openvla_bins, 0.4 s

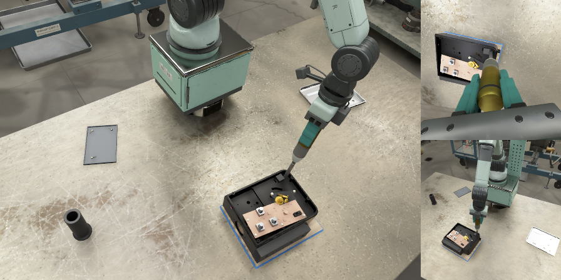R 243 -11 770, -16 66 74, 63 -51 59, 32. Camera 829, 8 -60 -80

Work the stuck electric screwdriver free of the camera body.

131 133 123 138 127 131 1
